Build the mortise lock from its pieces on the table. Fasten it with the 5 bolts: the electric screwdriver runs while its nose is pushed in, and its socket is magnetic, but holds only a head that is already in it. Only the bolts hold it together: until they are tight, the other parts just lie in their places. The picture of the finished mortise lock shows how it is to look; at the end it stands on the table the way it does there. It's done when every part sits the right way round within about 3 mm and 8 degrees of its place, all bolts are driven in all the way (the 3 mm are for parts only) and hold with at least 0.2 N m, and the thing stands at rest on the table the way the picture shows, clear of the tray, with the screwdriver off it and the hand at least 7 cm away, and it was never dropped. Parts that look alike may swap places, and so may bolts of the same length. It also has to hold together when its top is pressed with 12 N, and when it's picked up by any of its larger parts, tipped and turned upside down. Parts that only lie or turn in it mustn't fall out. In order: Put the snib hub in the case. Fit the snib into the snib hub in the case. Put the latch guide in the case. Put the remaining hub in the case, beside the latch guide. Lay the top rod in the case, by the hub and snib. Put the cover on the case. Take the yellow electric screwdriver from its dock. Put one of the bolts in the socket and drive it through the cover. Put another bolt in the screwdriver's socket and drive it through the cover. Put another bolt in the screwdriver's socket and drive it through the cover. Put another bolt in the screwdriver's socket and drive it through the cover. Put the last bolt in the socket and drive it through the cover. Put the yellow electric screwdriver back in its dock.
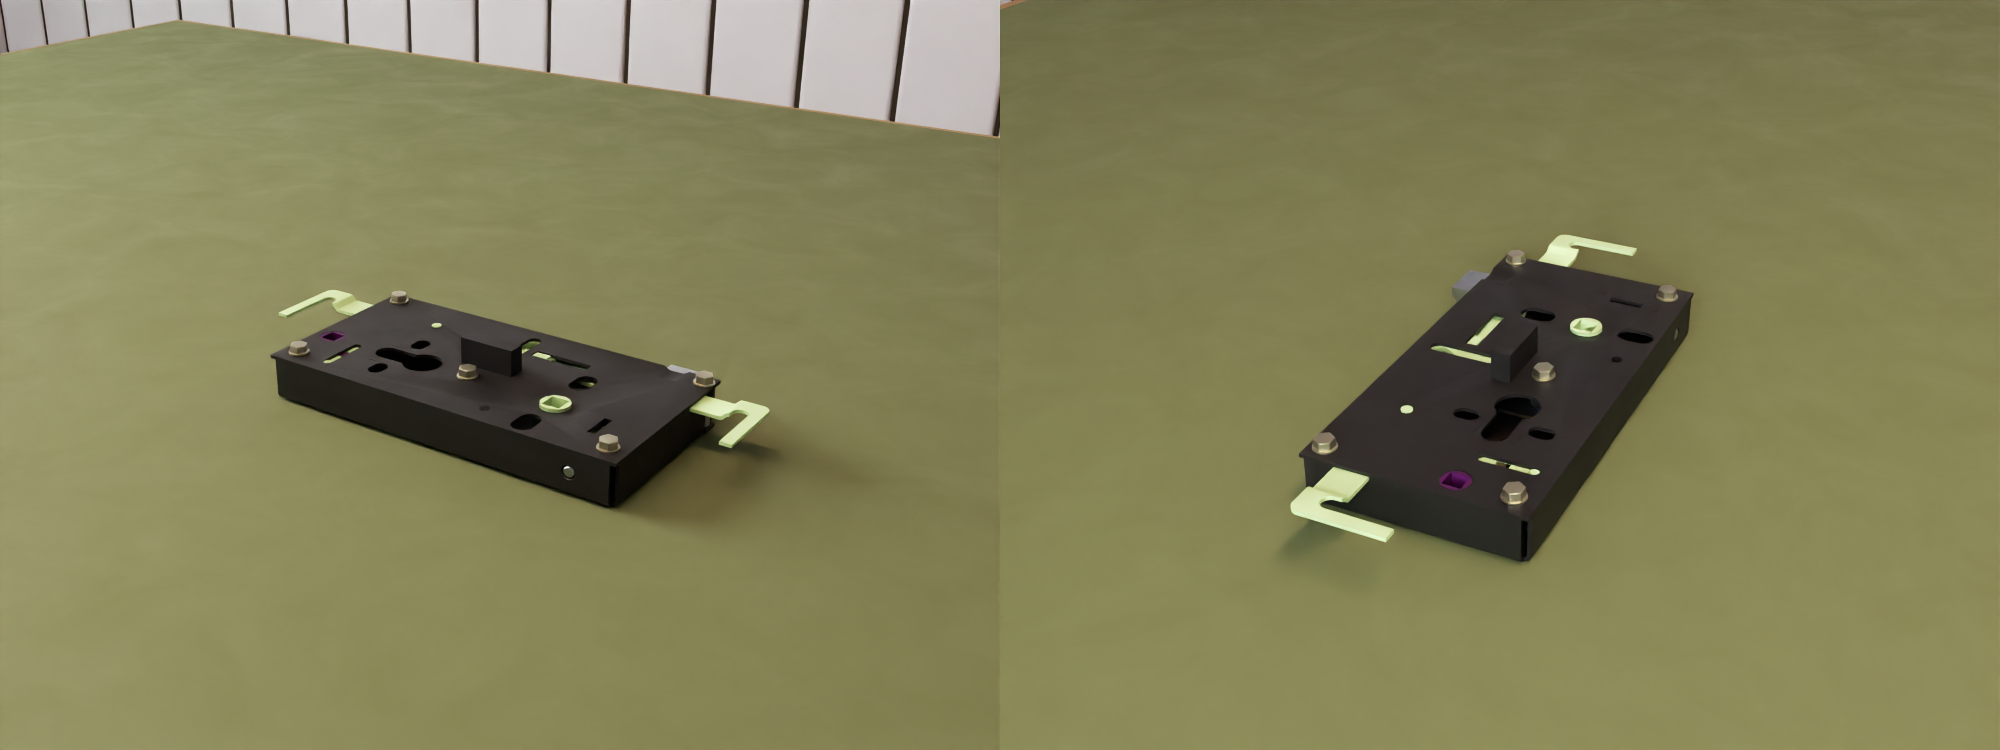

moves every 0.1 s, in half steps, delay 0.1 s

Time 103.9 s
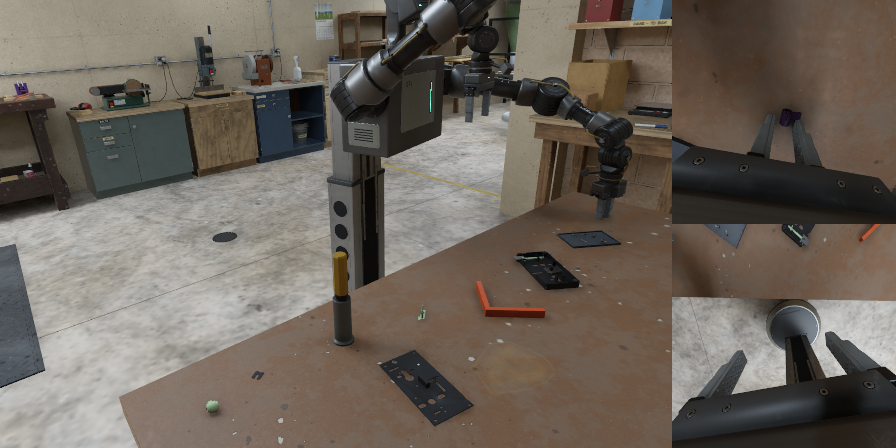C523 R598565589500600500438500421110e571486533 L716657605501600500592499540025e674559642

hold
hold
hold
L500500500500500500474
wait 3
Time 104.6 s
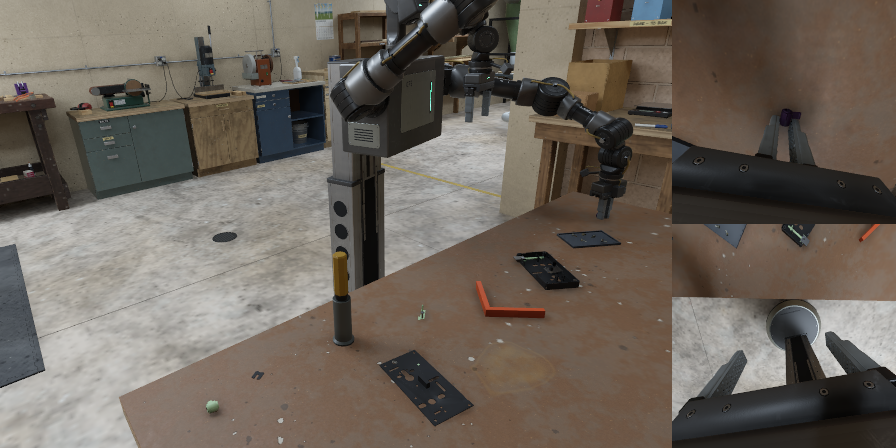C523 R598565589500600500438500421110e571486533 L716657605501600500592500540013e674559642

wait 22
L500498500
R503506497500504500500e497496501 L498494499
R508514490500510500460e496496501 L498486499
R521534478500522500460e497500497 L498472499e506472506
R535554468500534500460 L496458499499506502500
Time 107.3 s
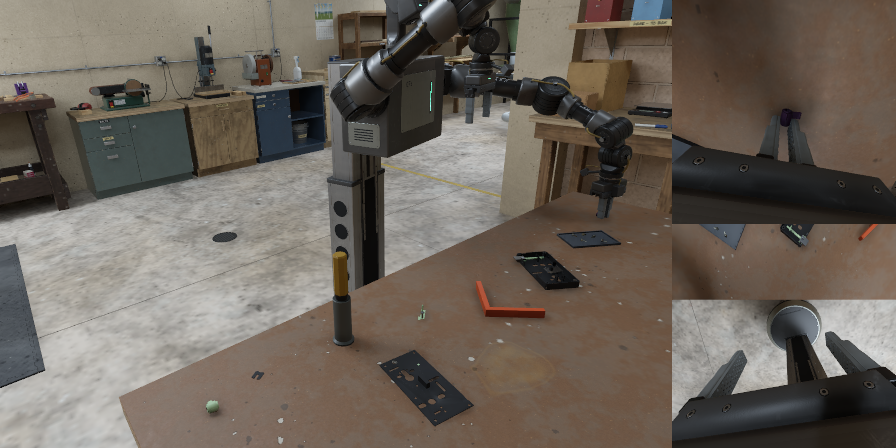C523 R599567587500600500434500425110e571486533 L716655605501600500592499540013e675556643

R547570457500544500500e524540481 L486452493492520504500
R551580452501550498460 L472458488485538505500
R554582449501552498460 L457470483478558507500
R555584447501554498460 L444478478470574506500
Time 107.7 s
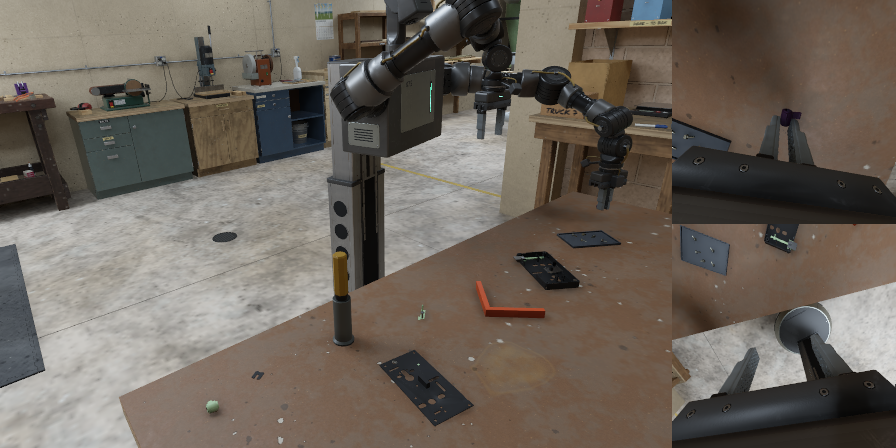C523 R607579580500600500417500445067e575493530 L713647603499600495596502527013e677550649

R558588444499558497464 L437484475464582504500
R559592442498560499500 L437484475462584499500
R554588449500552500500 L435486475459584496500e507488558
R542576460501538498500 L437484473457582491500
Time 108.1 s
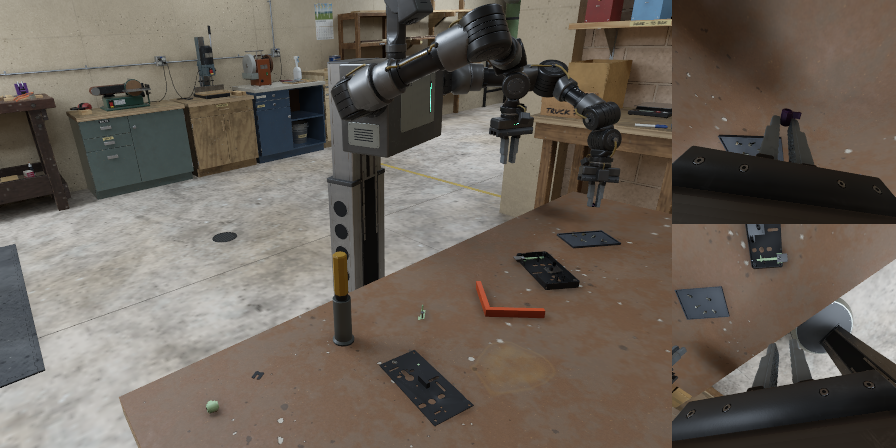C523 R620599568499600500401499486016e582511524 L700643598488596474594503465013e680545665

R529560472499522497500 L435482475454580486500
R516544485499510497500 L434482477453578483500
R508526494 L434482477450576480500
R503514497 L437482475449572476500
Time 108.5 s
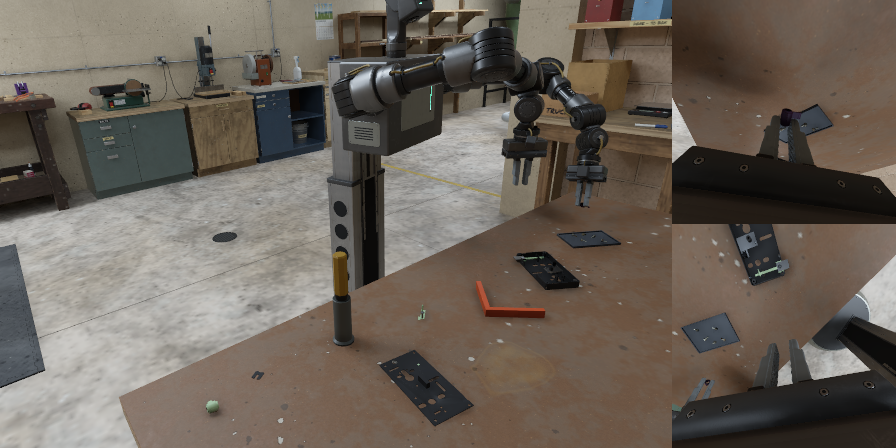C523 R626610563500600500400500500016e584518524 L689640594478588457566481427013e681545672

L437482475447568470500
L437482475444566467500
L437482475443564465500
L436482477441560462500
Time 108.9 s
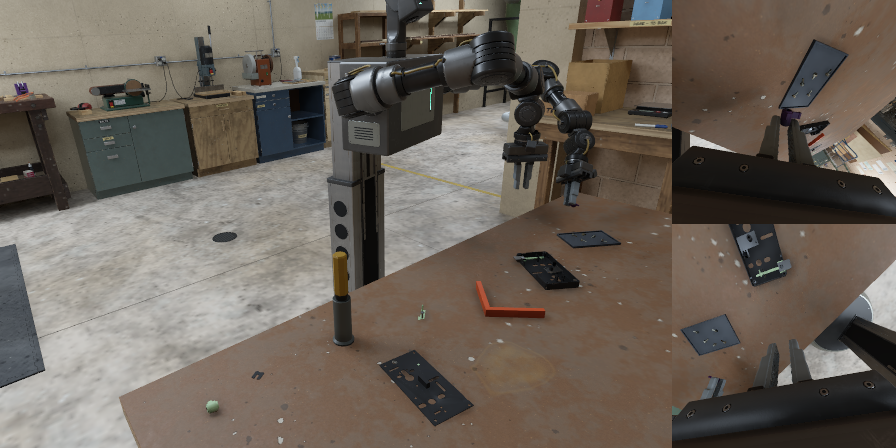C523 R626612562500600500400500500016e585519523 L675636588468572439513439422013e680549681

L436482477439556457500
L438482478438550454500
L438480476436546454500
L438478478435544451500
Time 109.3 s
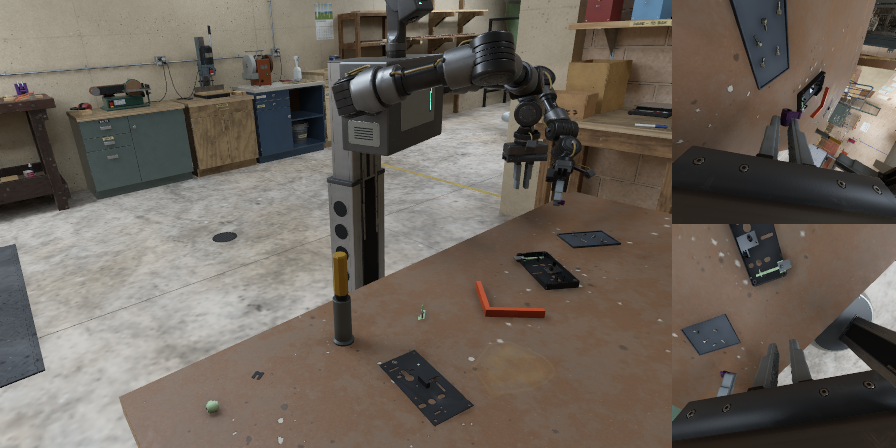C523 R626612562500600500400500500016e585519523 L663633584462557427470418452013e679554685

L438478478434540447500
L440478479434534447500
L437478480433528444500
L439478480431524444500e494544487
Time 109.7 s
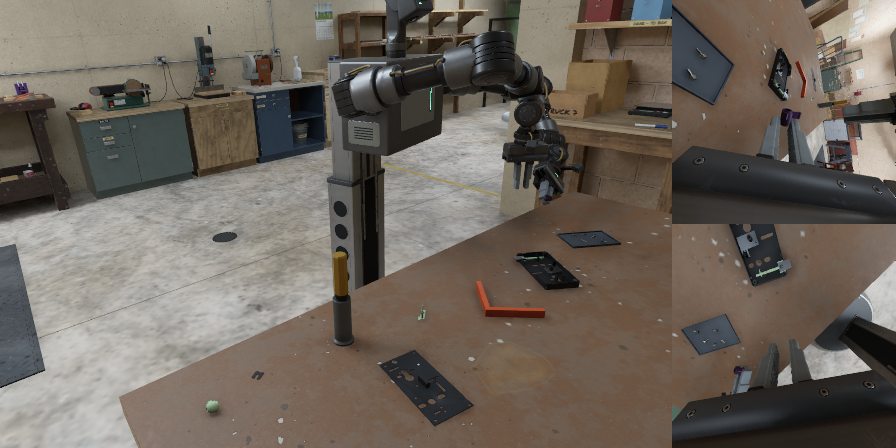C523 R626612562500600500400500500016e585519523 L649628579456533417431428508013e677563685

L439480480432520442500
L439480480433516442500e486558485
L442480477438510448500
L446484472446506455500
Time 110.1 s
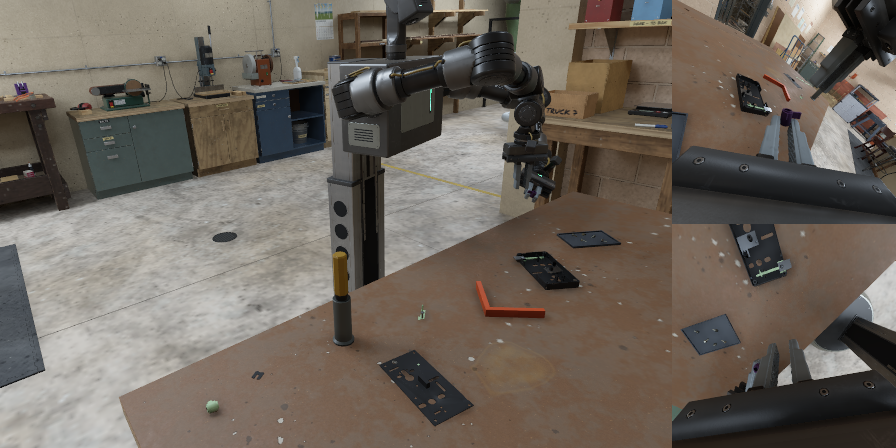C523 R626612562501600500400501500016e584519523 L637624574453511412414474543013e675574682

L452490462464502470500
L460494452480500484500
L469496449492500493500
L476500455
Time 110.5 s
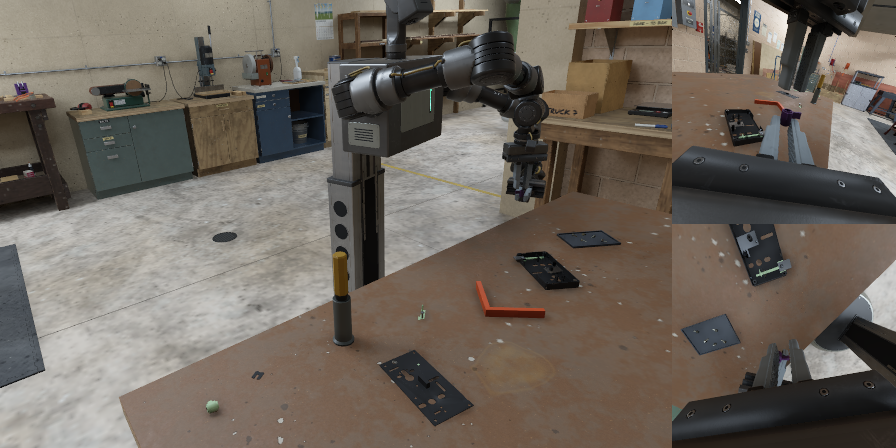C523 R626612562500600500400500500016e584519523 L628622566453499412412500547013e673581673

L485500471
L492500487
L498500495
hold
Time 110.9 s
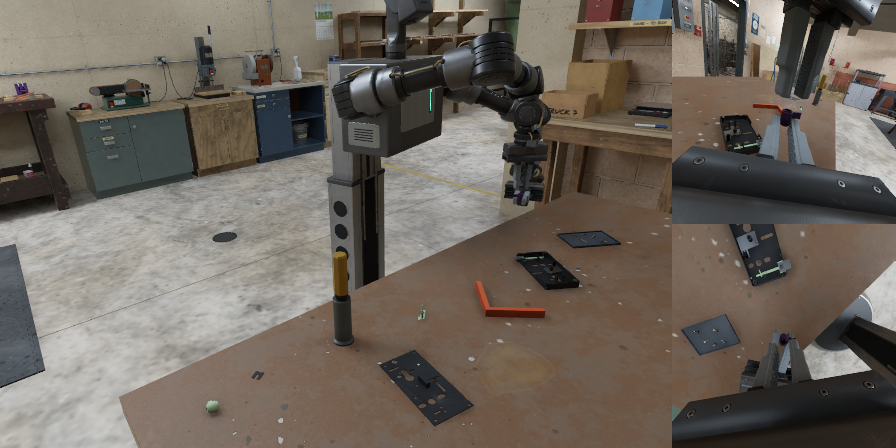C523 R626612562500600500400500500016e584519523 L625622561453500412412501547013e673582670

hold
hold
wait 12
R500504500503500499500
R499510497
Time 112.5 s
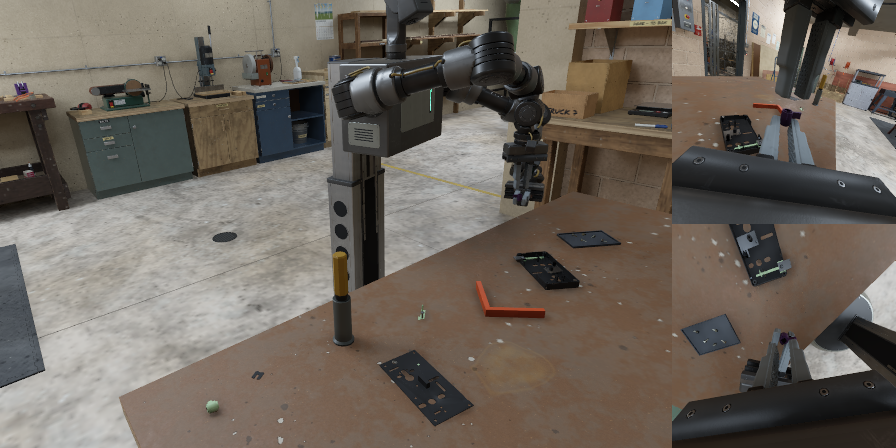C523 R626612562501600500400501500016e584520523 L625622561453500412412501547013e673582670

R499518497505500498500
R499520497
R500520500
R500516500
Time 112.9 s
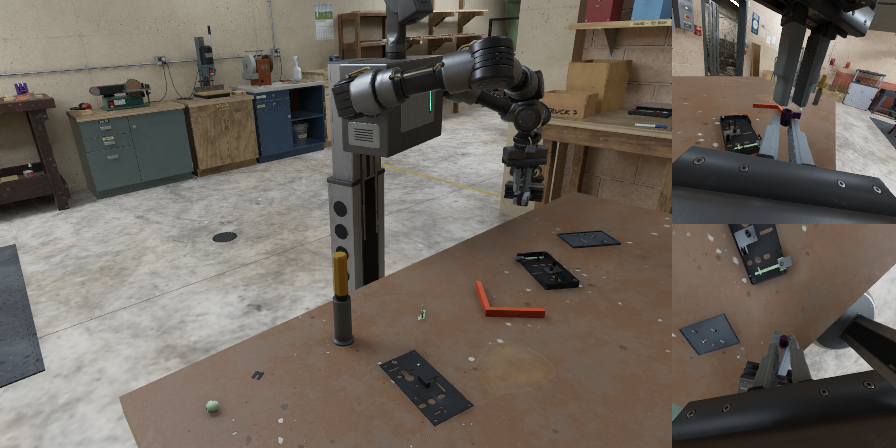C523 R626615562502600503400502500016e584523521 L625622561453500412412501547013e673582670

hold
R500502500
hold
hold
hold
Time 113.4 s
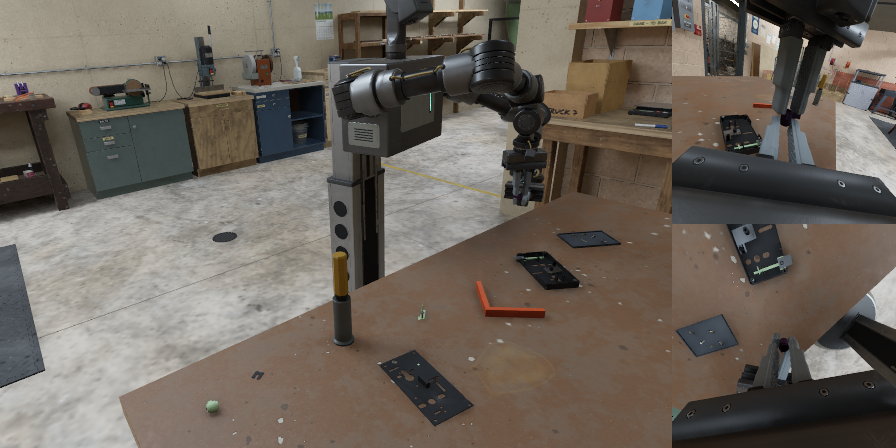C523 R626617562502600503400502500016e584523521 L625622561453500412412501547013e673582670

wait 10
R500500500500500500484
hold
hold
hold
hold
hold
hold
hold
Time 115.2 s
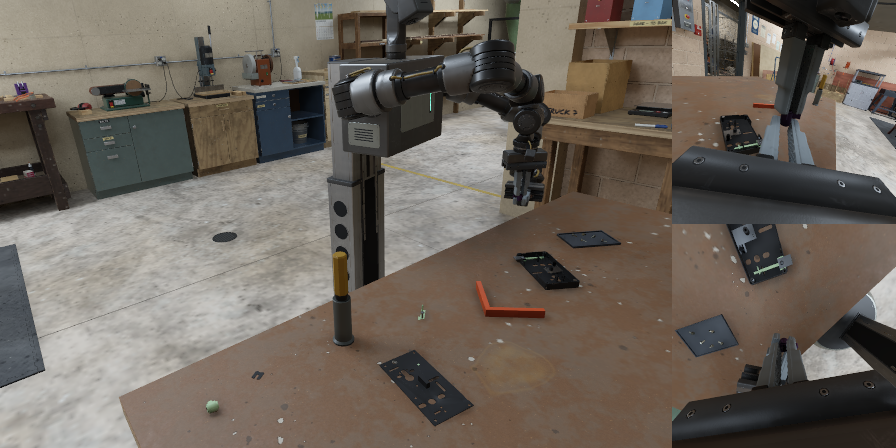C523 R626617562502600503400502500010e584523521 L625622561453500412412501547013e673582670

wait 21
L497500501500500500514
L497500501500500500511
hold
L500500500
hold
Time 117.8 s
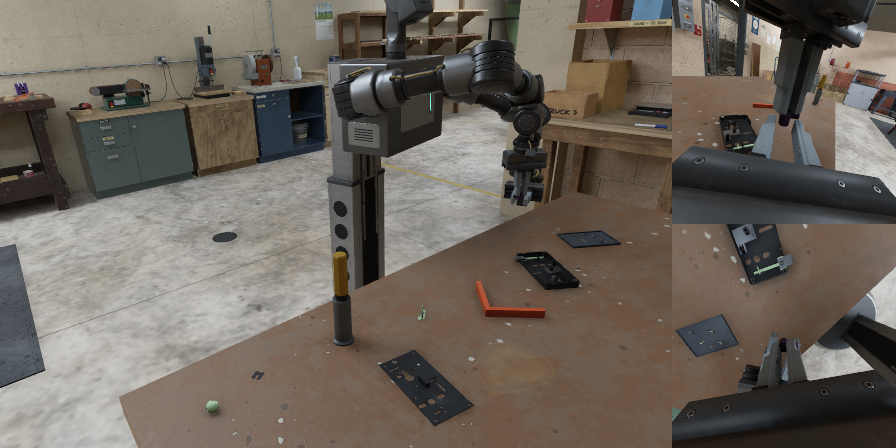C523 R626617562502600503400502500010e584523521 L625622561453500412412501547024e673582670

L502500501
L503500503
L509500516
L516500531
L526500547
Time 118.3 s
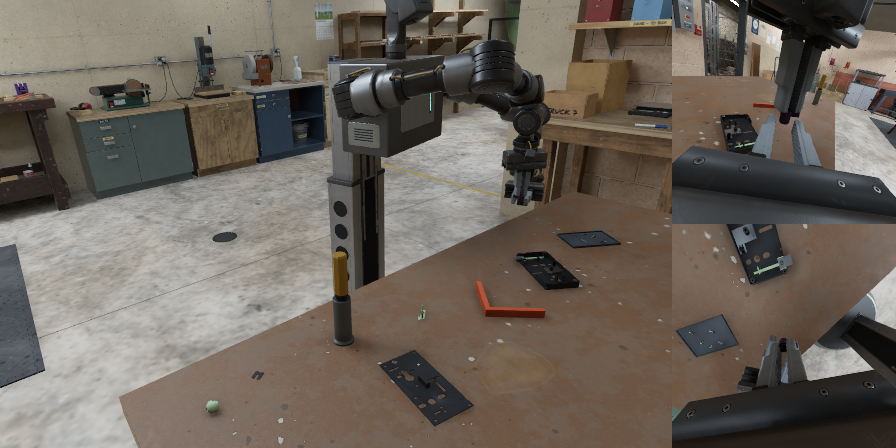C523 R626617562502600503400502500010e584523521 L626622563453500412412501547024e673582671

L529500557
R499502496500502500500 L524500547503500499500
R500504487500508500500 L512502526508500496500
R503512463500526500500 L513504517520500490500
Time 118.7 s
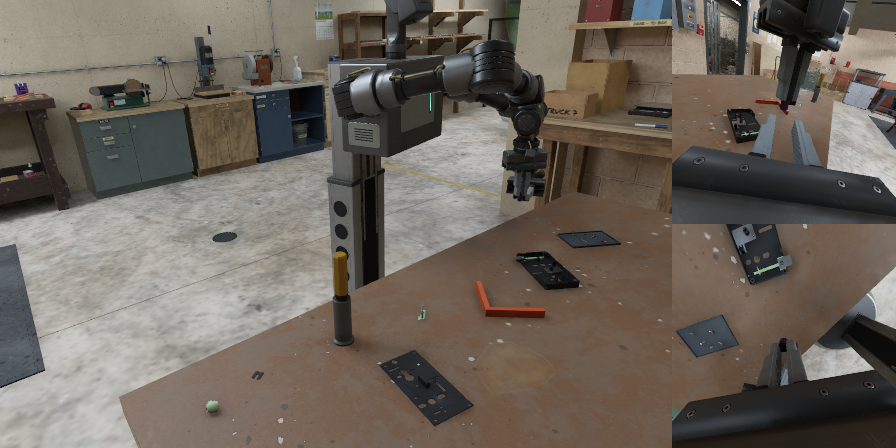C523 R626617561502600503400502502010e584524520 L632622573453502412412501547024e674578681

R506522434502546501500 L518506526535502480500e520430528
R510530412501562503500 L525506538550502473500
R514534401499570502500 L527510548558500470500e519396530
R515536397499574502500 L532510554561500466500e514402520
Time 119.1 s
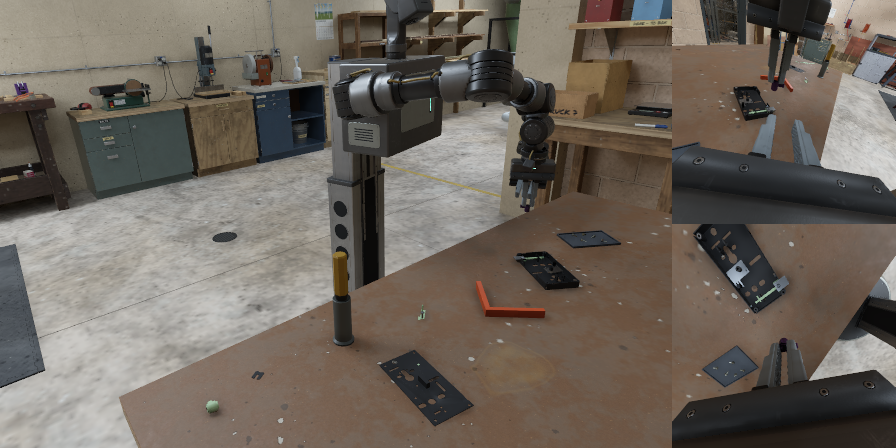C523 R628622548501600503406500534010e581528515 L635624578455530416412501547024e677566685

R515536393499578502500 L535508557563502467500
R516540385499582504500 L534508553560502468500
R517540374497588503500 L531506549556500469500
R516540378497586501500 L531504551558500470500e504426446
